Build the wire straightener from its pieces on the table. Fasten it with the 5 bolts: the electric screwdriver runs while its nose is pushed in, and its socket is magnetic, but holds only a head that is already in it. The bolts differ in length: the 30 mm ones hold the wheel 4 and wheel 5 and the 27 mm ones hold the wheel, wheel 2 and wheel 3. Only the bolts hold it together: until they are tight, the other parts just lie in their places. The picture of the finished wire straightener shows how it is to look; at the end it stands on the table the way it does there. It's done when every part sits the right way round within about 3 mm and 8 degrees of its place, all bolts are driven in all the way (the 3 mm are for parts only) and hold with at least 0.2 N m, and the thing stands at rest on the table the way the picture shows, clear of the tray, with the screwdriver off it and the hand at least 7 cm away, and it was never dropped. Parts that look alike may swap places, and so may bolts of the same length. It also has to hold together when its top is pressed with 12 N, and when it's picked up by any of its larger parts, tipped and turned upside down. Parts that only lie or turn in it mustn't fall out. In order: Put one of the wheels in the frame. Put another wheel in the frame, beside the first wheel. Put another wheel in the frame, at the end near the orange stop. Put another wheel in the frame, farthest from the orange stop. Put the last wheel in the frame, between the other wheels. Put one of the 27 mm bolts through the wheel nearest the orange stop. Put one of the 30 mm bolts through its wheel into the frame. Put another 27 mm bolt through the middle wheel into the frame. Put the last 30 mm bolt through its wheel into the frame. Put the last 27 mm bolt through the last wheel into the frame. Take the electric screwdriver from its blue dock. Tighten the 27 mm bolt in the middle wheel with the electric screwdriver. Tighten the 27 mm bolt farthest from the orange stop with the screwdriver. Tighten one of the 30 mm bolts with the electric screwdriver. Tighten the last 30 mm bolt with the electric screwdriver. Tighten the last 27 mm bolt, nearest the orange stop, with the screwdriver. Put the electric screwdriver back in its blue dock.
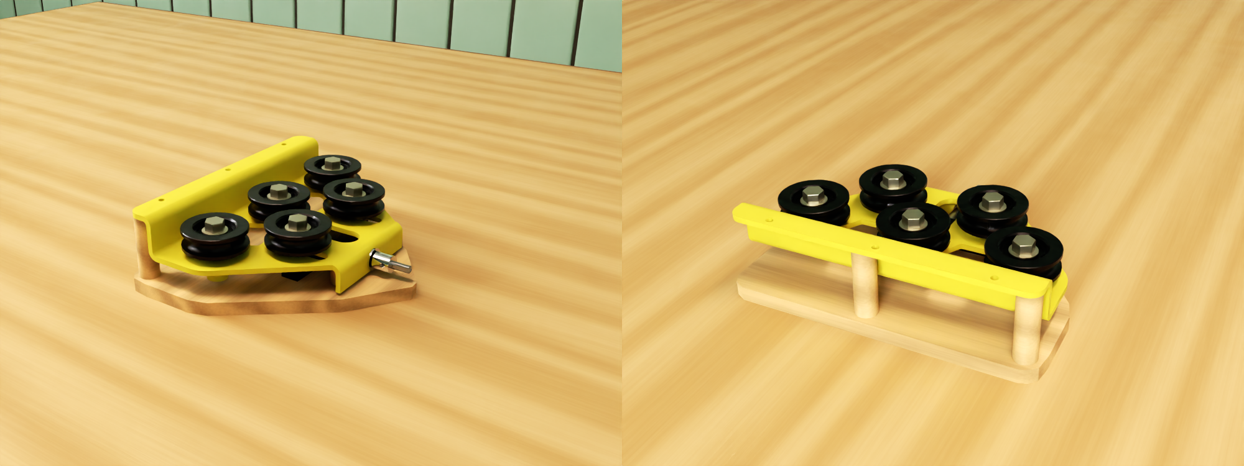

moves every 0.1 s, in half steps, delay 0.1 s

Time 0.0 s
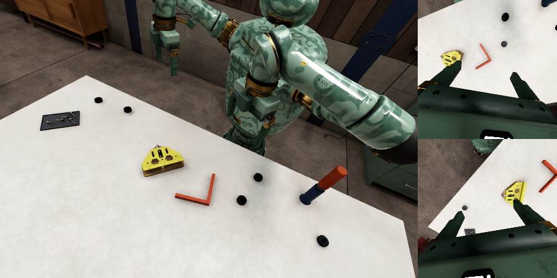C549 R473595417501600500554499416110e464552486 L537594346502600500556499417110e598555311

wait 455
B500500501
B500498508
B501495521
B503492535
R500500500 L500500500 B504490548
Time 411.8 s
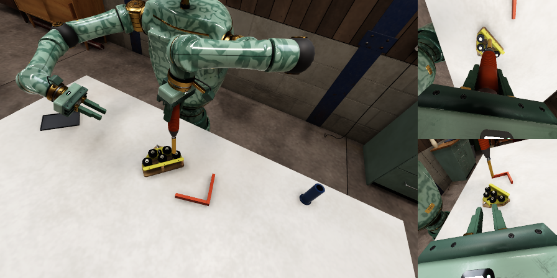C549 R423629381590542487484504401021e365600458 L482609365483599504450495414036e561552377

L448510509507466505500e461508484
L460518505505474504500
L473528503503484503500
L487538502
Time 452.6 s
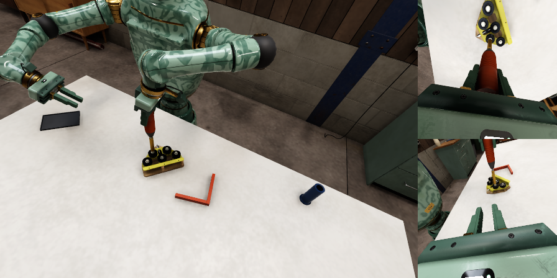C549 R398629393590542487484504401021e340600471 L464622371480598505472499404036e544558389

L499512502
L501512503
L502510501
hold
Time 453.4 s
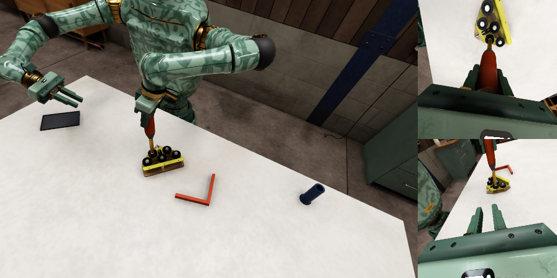C549 R398629393590542487484504401021e340600471 L463625371479598505472499404036e544559388

L501502503
L501504503
hold
hold
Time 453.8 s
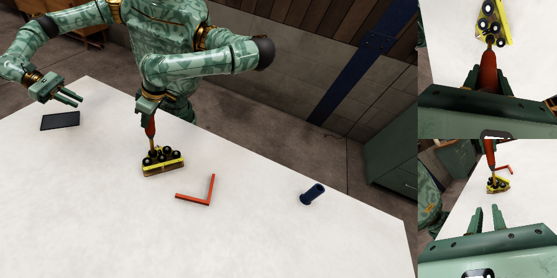C549 R398629393590542487484504401021e340600471 L463625371479598504472498404036e544560388

hold
hold
hold
hold
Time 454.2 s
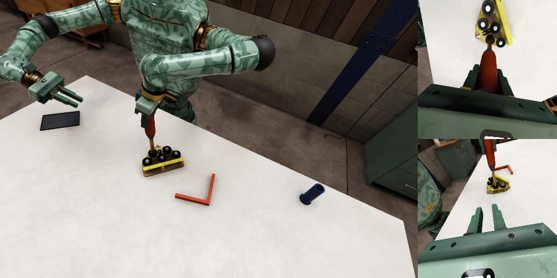C549 R398629393590542487484504401021e340600471 L463625371479598504472498404036e544560388

L500506500
L500508500
L501508503
L501508503
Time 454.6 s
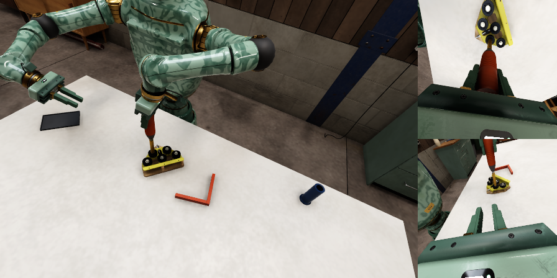C549 R398629393590542487484504401021e340600471 L463626371480598504472498404036e544560388

L502508501
hold
L502508501
L501510503
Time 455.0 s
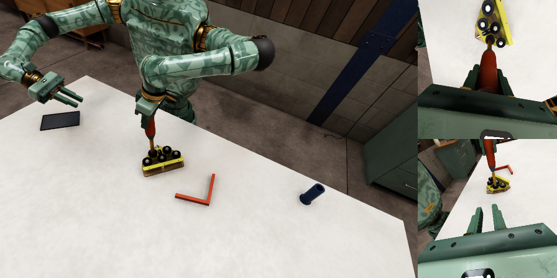C549 R398629393590542487484504401021e340600471 L463626371479598504472498404036e544560388

hold
L500510500
hold
L502510501
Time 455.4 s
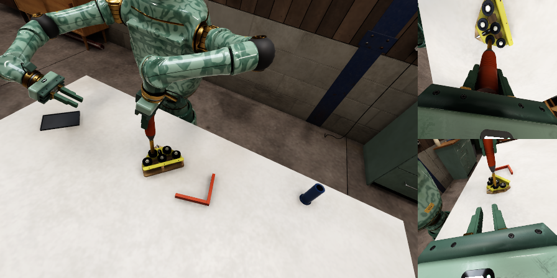C549 R398629393590542487484504401021e340600471 L463626371480598504472499404036e543560388

hold
L502510501
hold
L500510500
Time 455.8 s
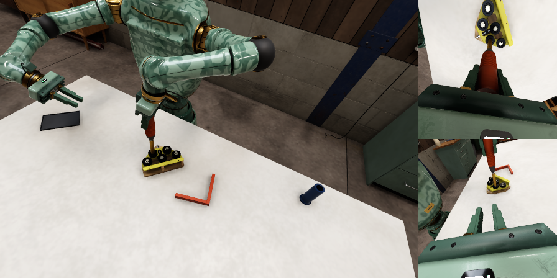C549 R398629393590542487484504401021e340600471 L463627371479598504472498404036e544560388

hold
L502510501
L502510501
L502512501
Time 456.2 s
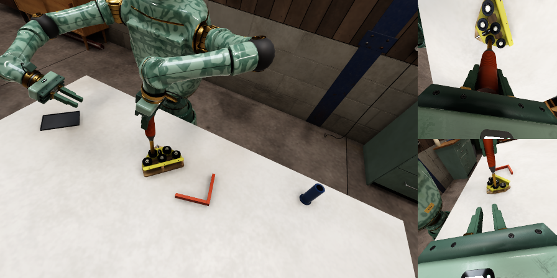C549 R398629393590542487484504401021e340600471 L463627371479598504472498404036e544560388

hold
hold
hold
hold
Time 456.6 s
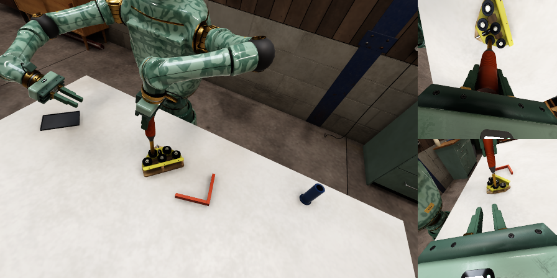C549 R398629393590542487484504401021e340600471 L463627371479598504472498404036e544560388

hold
hold
Le444380537
hold
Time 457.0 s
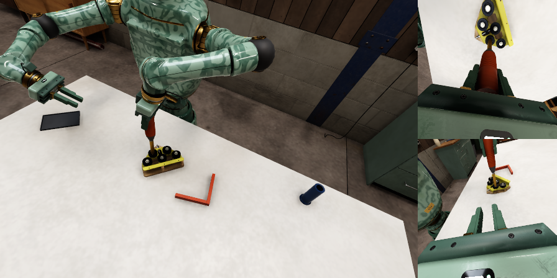C549 R399629393590542487484504401021e340600471 L463627372480598504470498405036e540553390

hold
hold
hold
hold
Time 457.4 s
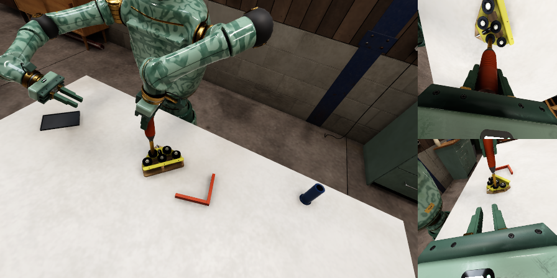C549 R398629393590542487484504401021e340600471 L463627371477597505472499404036e538546393

L504508501
hold
hold
hold
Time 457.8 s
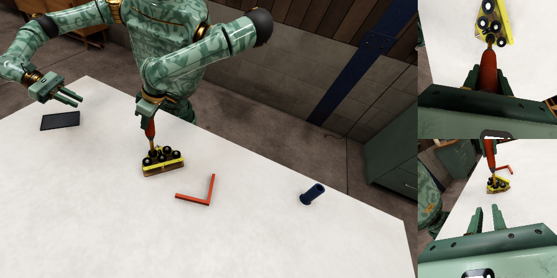C549 R398629393590542487484504401021e340600471 L463627371478597505472498404036e538545393

hold
hold
hold
hold
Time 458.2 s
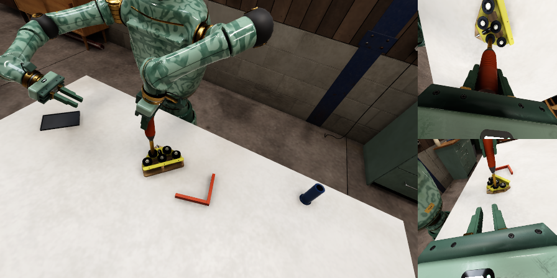C549 R398629393590542487484504401021e340600471 L463627371478597505472498404036e538545393

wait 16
L504504499
L504488499e501500498
L506470500e510502501
L513458505
L519454511
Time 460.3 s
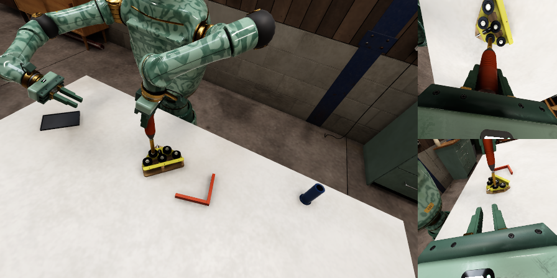C549 R398629393590542487484504401021e340600471 L464622371479598505472499404036e540545394

L534468523
L547488529
L546498527
L531500520
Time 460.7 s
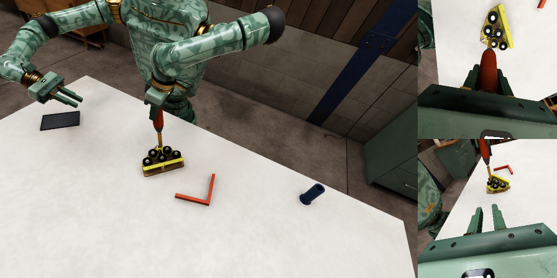C549 R398629393590542487484504401021e340600471 L472619376479598504472498404036e549544399

L515500512
hold
hold
hold
hold
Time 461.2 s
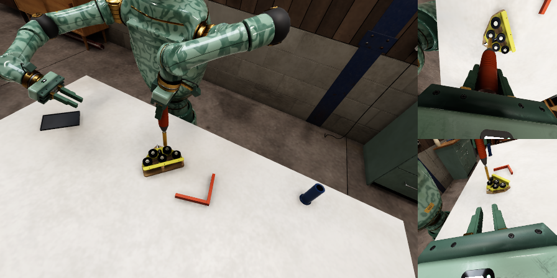C549 R398629393590542487484504401021e340600471 L474619378480598505472499404036e551545400

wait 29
L506502500
L515508499
L513510498
L506510500
hold
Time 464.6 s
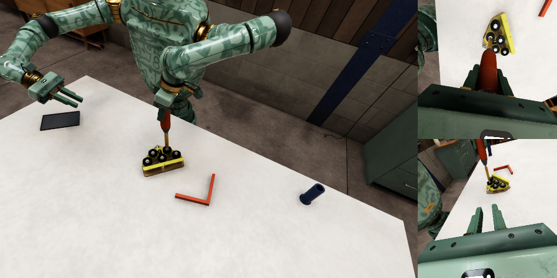C549 R398629393590542487484504401021e340600471 L476622377479598505472499404036e552546400

hold
hold
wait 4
L500498500
L500506500
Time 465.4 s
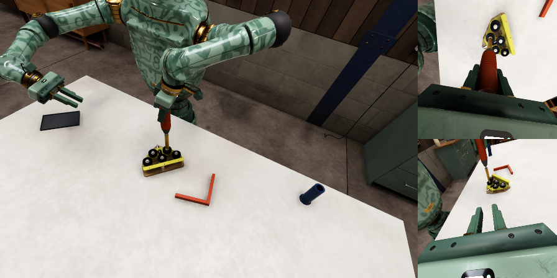C549 R398629393590542487484504401021e340600471 L476622377480598505472499404036e552546400

L499512502
L501512503
L501510503
hold
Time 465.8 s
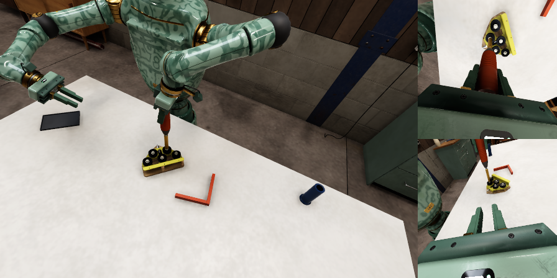C549 R398629393590542487484504401021e340600471 L476624377479598505472499404036e552547399

hold
hold
L501506503
L501506503
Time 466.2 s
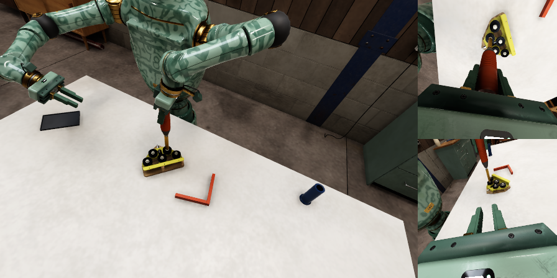C549 R398629393590542487484504401021e340600471 L476624377480598504472498404036e551547399

hold
hold
L502502501
hold
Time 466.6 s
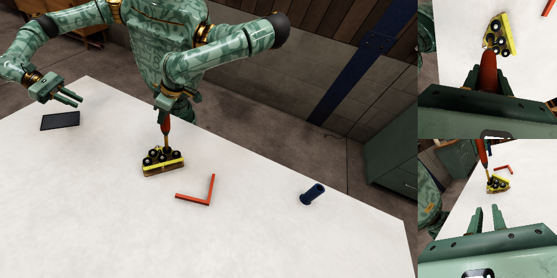C549 R398629393590542487484504401021e340600471 L476625377479598505472498404036e552547399

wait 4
L502504501
L502508501
L502508501
hold
L502508501
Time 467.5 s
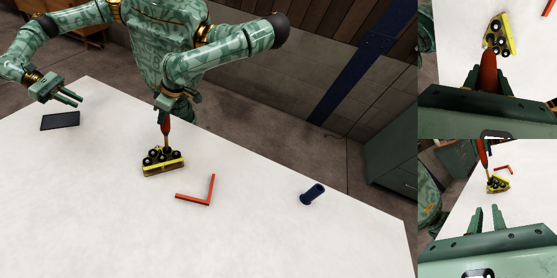C549 R398629393590542487484504401021e340600471 L476626377479598505472498404036e551547398

hold
L502508501
L502508501
L502508501
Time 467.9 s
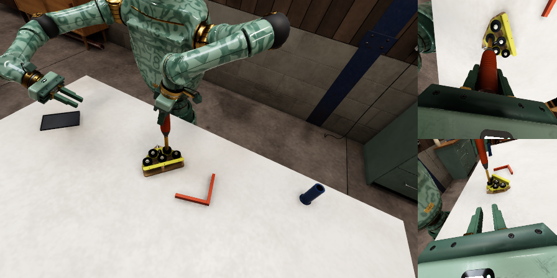C549 R398629393590542487484504401021e340600471 L476626377479598504472498404036e551547398

L502508501
L502510501
hold
hold
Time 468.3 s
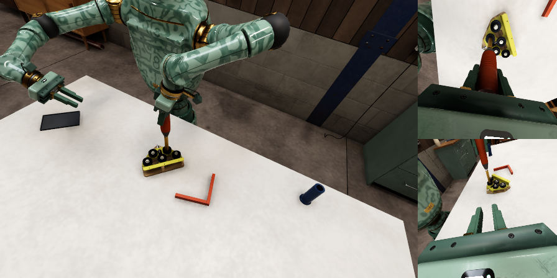C549 R398629393590542487484504401021e340600471 L476626377479598504472498404036e551547398

L502510501
hold
hold
L502510501
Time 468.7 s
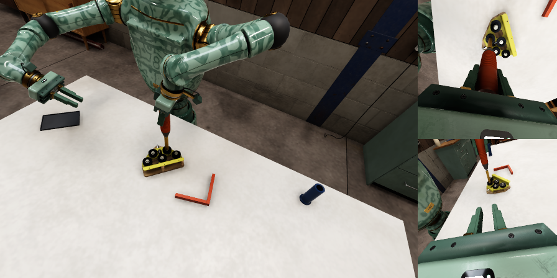C549 R398629393590542487484504401021e340600471 L476627377479598504472498404036e551547398

hold
L502510501
hold
L502510501
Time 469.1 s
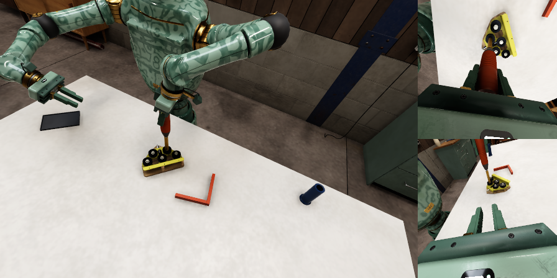C549 R398629393590542487484504401021e340600471 L476627377479598504472498404036e551548398

hold
L502510501
hold
L502510501
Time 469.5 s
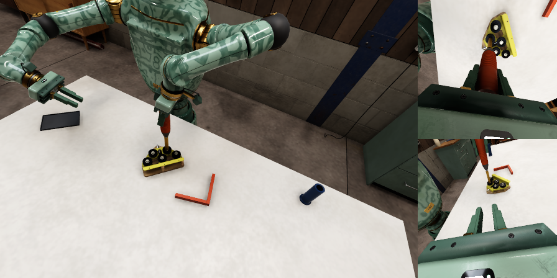C549 R398629393590542487484504401021e340600471 L476627377479598504472498404036e551548398

hold
hold
hold
L501510503
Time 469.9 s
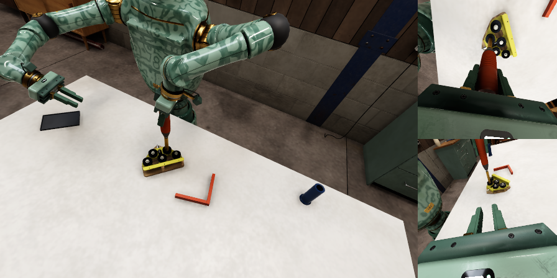C549 R398629393590542487484504401021e340600471 L476627377479598504473498404036e551548398

hold
hold
L502504501
L499486502
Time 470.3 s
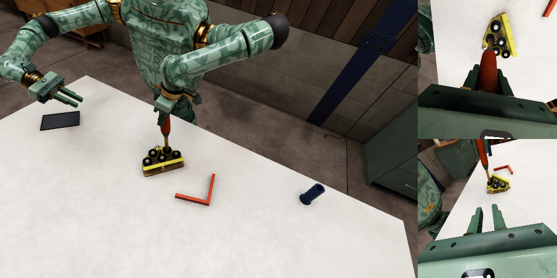C549 R398629393590542487484504401021e340600471 L476627377479598504472498404036e551548398

L502466501
L515456493
L528456487
L536476483
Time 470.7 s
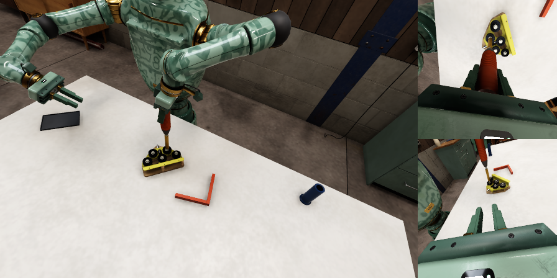C549 R398629393590542487484504401021e340600471 L478621376479598505472499404036e554546401

L532492482
L519498488
hold
L501498503
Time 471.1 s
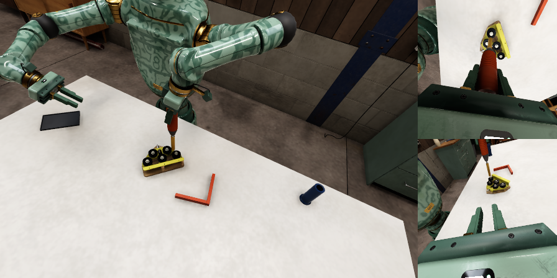C549 R398629393590542487484504401021e340600471 L483619373479598505472499404036e557547403

hold
hold
hold
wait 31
L507500498
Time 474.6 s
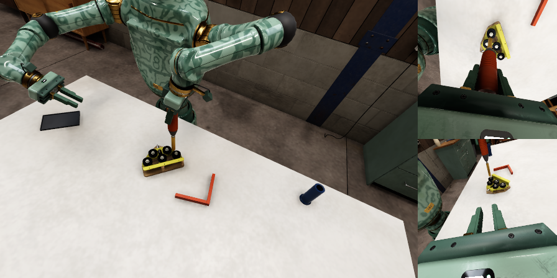C549 R398629393590542487484504401021e340600471 L483619373480598505472499404036e557547403

L518504496
L518508496
L511512500
L502508501
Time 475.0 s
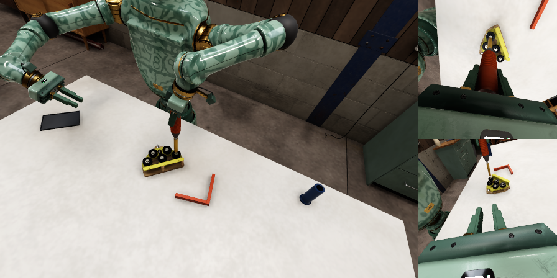C549 R398629393590542487484504401021e340600471 L486622372479598505472499404036e559549403

hold
hold
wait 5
L502500501
L504506501
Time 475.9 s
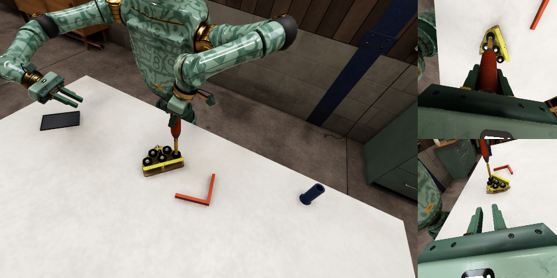C549 R398629393590542487484504401021e340600471 L486622372480598505472499404036e559549403

L502510501
L499510502
L501510503
hold
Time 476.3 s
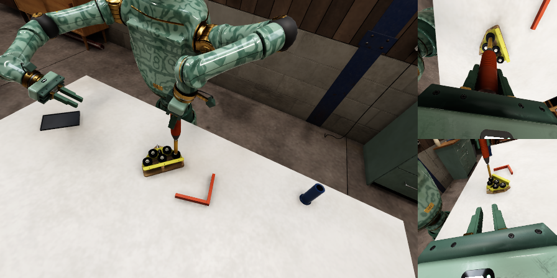C549 R398629393590542487484504401021e340600471 L486624372478598504472498404036e559550402

L504504501
hold
L504506501
hold
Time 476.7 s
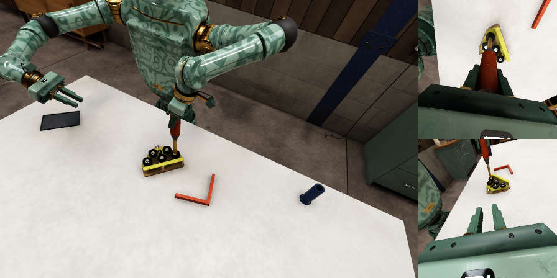C549 R398629393590542487484504401021e340600471 L486624372478597504472498404036e560550403

L504506501
hold
L504506499
hold
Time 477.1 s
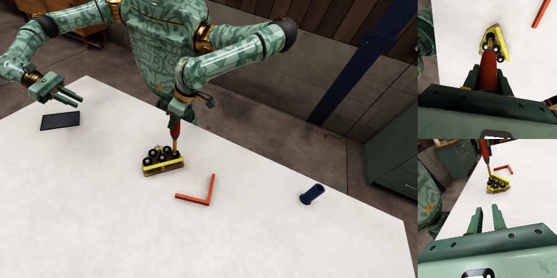C549 R398629393590542487484504401021e340600471 L485624373477597504472498404036e559550402

hold
hold
hold
L504502501e471456509
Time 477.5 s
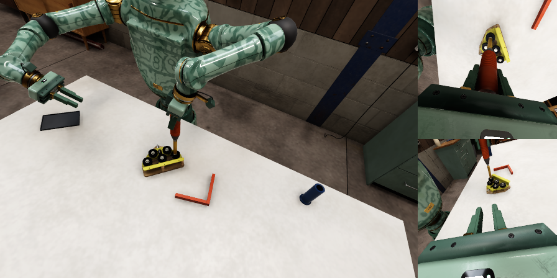C549 R398629393590542487484504401021e340600471 L486624372478597504472498404036e559550402

L504488501
L504468501
L502452501
L497440501
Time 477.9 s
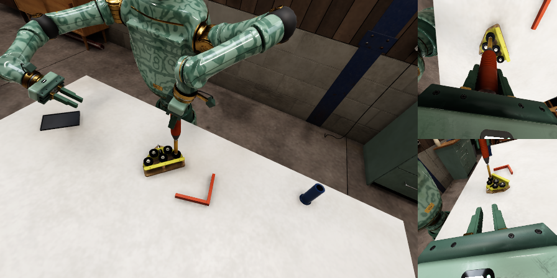C549 R398629393590542487484504401021e340600471 L486622372480598505472499404036e556543405

L490458505
L482484504
L486496504
hold
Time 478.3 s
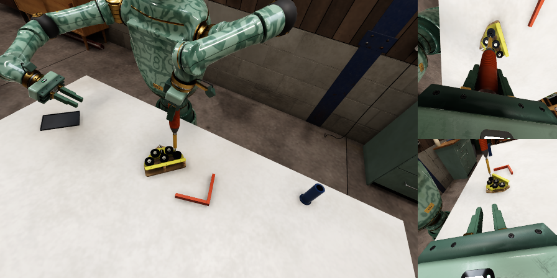C549 R398629393590542487484504401021e340600471 L483615373480598505472499404036e554540406

hold
hold
hold
L499498502
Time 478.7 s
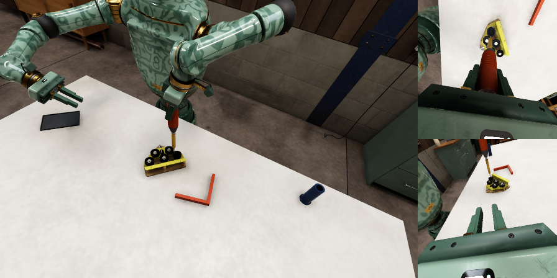C549 R398629393590542487484504401021e340600471 L483615373480598505472499404036e554540406

hold
hold
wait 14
L504498499
L511504498
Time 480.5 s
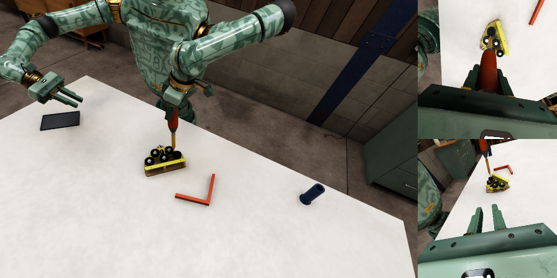C549 R398629393590542487484504401021e340600471 L484615373480598505472499404036e554540406

L520508497501500503500
L523510495
L520508497501500503500
hold
